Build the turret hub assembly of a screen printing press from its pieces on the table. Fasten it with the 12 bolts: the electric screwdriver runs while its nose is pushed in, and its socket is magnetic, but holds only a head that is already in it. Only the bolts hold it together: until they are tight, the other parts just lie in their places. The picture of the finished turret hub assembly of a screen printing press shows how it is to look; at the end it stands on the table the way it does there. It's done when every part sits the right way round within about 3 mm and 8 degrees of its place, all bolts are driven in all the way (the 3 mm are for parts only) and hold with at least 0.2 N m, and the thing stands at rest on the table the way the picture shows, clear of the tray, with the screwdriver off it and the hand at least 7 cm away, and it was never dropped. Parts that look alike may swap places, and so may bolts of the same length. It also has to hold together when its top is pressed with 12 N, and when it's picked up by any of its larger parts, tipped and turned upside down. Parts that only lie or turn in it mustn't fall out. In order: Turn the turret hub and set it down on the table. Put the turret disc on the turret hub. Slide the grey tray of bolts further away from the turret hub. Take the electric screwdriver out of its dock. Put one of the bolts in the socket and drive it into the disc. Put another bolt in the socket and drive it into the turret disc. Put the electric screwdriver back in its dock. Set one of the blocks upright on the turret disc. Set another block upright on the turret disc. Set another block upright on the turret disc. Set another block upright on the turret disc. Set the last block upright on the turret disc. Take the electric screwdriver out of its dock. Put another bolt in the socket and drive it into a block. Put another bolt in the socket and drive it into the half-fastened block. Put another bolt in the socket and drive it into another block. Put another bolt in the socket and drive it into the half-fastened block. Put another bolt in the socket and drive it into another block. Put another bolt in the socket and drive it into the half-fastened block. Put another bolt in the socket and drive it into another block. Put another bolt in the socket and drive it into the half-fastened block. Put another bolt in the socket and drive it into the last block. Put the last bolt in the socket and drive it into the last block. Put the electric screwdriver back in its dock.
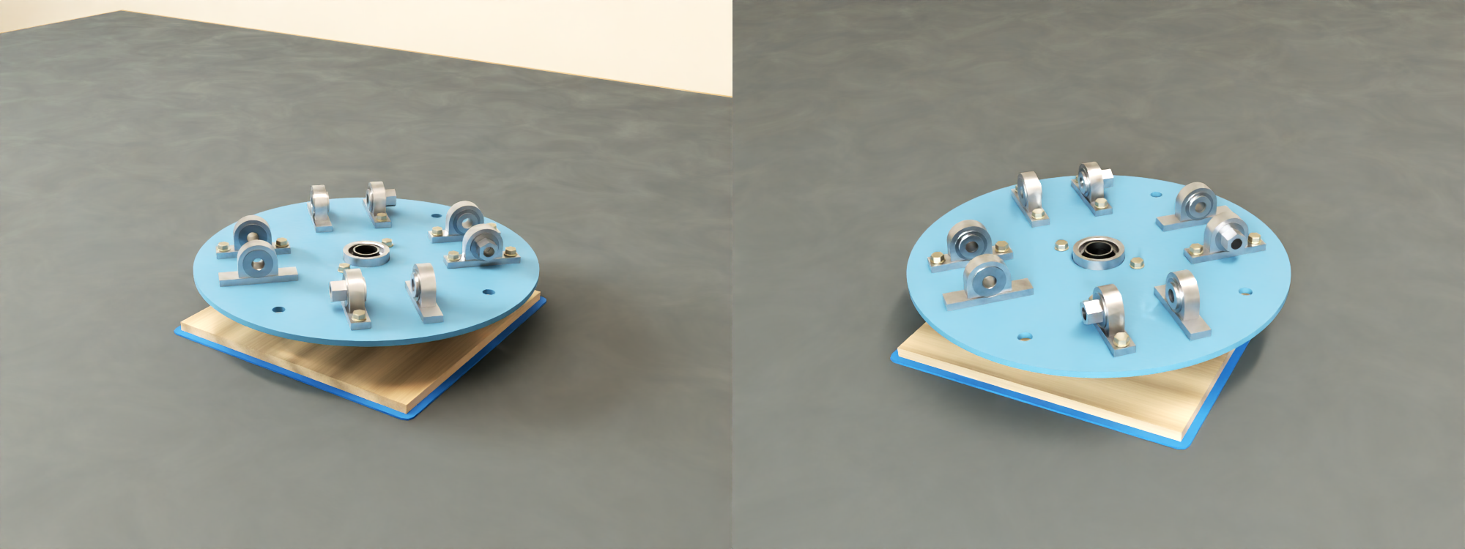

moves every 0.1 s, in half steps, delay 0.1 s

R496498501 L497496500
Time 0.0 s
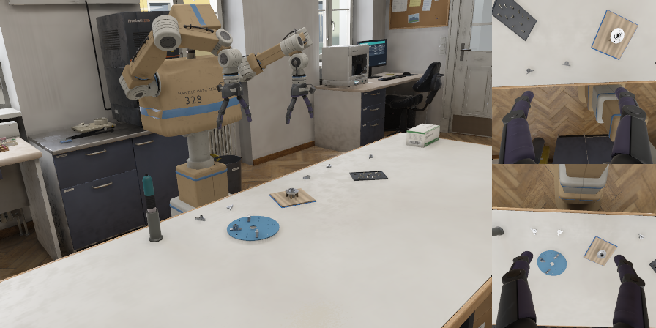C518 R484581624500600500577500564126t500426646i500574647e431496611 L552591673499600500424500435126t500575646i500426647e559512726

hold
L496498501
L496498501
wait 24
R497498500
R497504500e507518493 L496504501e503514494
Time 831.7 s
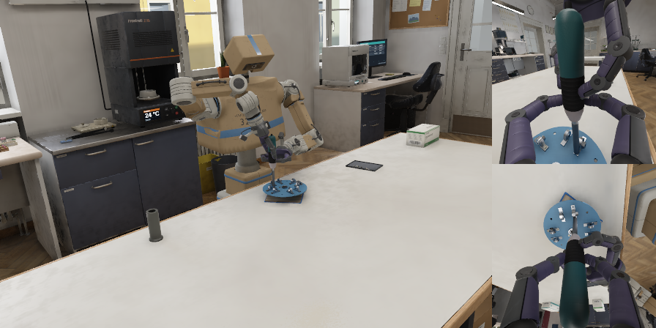C518 R519618629536592514466499594024t500481645i500521645e439548620 L517622628458500409409499542024t500520629i500479630e573634740

L498504504
hold
R500502503
hold
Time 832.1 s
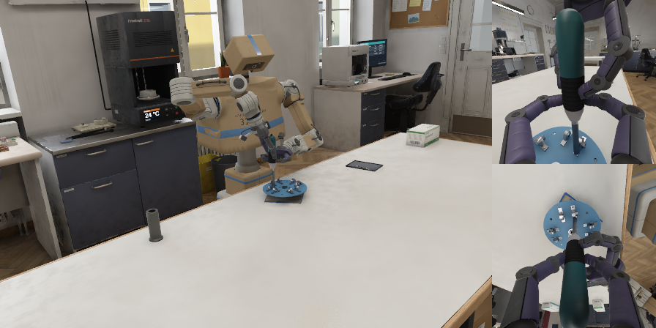C518 R519618629536592514466499594024t500481645i500521645e439548620 L517623628458500409409499542024t500520629i500479630e573634740

hold
L500504506
hold
R501502501
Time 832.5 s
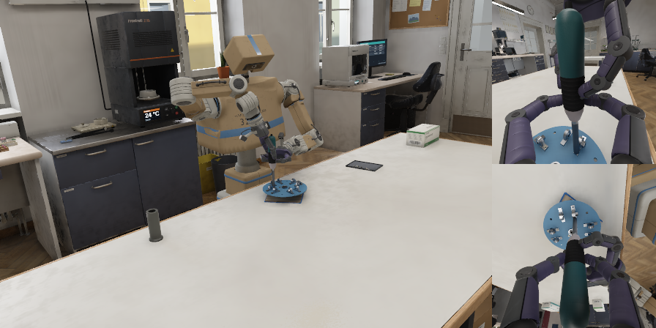C518 R519618629536592514466499594024t500481645i500521645e439548620 L517623628458500409409499542024t500520629i500479630e573634740

L500504503
hold
hold
L498504504
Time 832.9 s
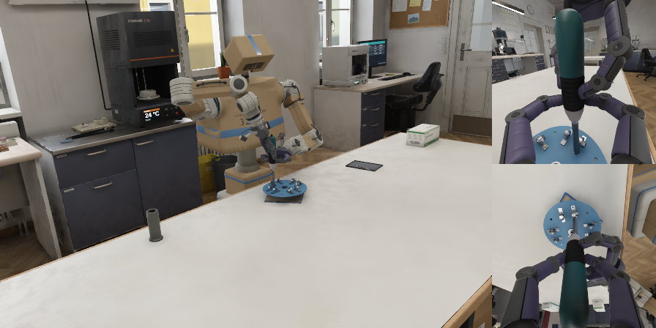C518 R519618629536592514466499594024t500481645i500521645e439548620 L517623628458500409409499542024t500520629i500479630e573634740

R500502503
hold
hold
hold
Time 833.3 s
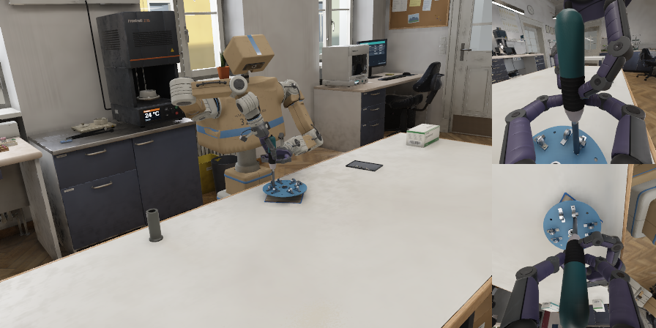C518 R519618629536592514466499594024t500480645i500521645e439548620 L517623628458500409409499542024t500521629i500480629e573634740

Rt500528486 L500504506t500484491i500526485
hold
R500502503 L498504504t500485491i500527484
Lt500492496i500515493
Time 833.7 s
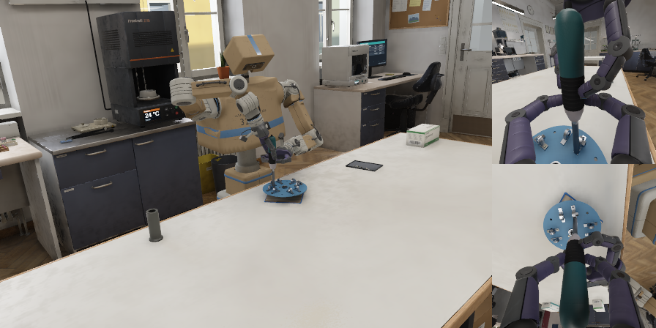C518 R519618629536592514466499594024t500481645i500521645e439548620 L517623628458500409409499542024t500520629i500479630e573634741

Lt500501500i500501500
Lt500502500i500499500
Lt500504501i500497500
Lt500509501i500492500
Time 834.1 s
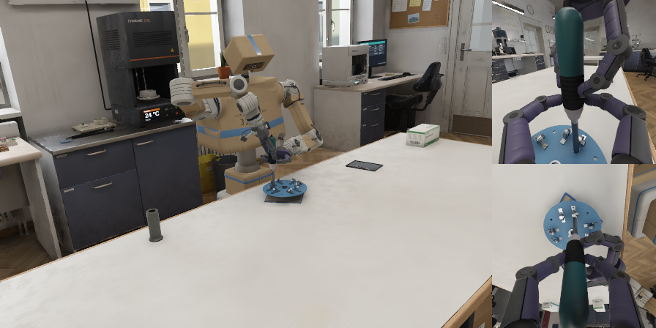C518 R519618629536592514467499594024t500481645i500521645e439548620 L517624628458500409409499542029t500522629i500477631e573634741

Li500492499
hold
Li500498500
R498500504
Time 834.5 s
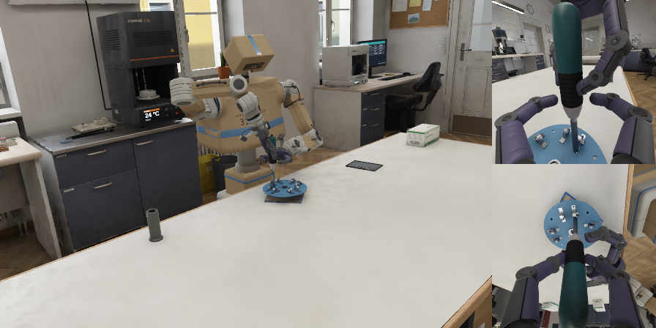C518 R519618629536592513467499594024t500481645i500521645e439548620 L517624628458500409409499542045t500531630i500469630e573634741

R498498504i500460478 Li500501500
R498494504 Li500501500
R498492504
R501492504
